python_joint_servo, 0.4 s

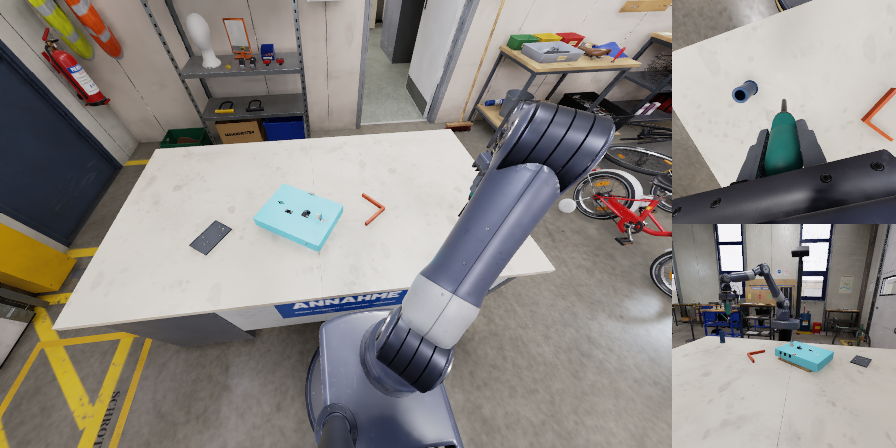R joints 41 45 58 0 77 -42, 479 -366 290, -1 0 -100, -1 100 0, 31. Torso joints 545. Base. Head -6 54. Camera 14 145 801, 58 -6 -81, -10 -99 0
arm.servo_j([0.718, 0.782, 1.019, -0.006, 1.340, -0.728])
arm.gripper.move(0.031)
torso.move(0.545)
base.move(0.000, 0.000, 0.000)
head.move(-0.103, 0.941)

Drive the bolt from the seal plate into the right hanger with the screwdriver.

arm.servo_j([0.552, 0.699, 1.168, 0.000, 1.277, -0.563])
arm.gripper.move(0.001)
